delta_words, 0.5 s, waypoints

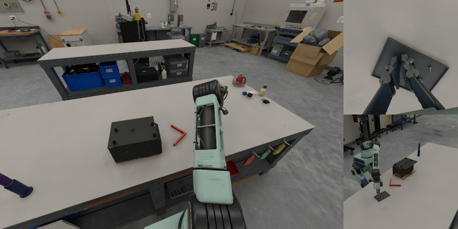R 289 667 680, -1 100 0, -69 -1 -72, 6. Base. Camera 691, 0 65 76, 100 0 0

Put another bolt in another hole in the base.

R left 12 up 27 near 5 ccw 7 close 6 B500500500
